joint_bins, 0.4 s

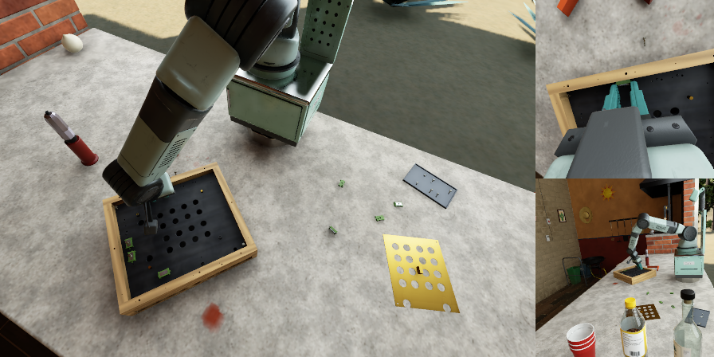R joints -21 64 -35 99 20 39 112, 433 -138 60, -25 -32 -91, -78 63 -1, 22. Camera 604 231 644, -51 -19 -84, -44 89 6

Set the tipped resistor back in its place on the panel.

127 127 127 128 128 130 128 45
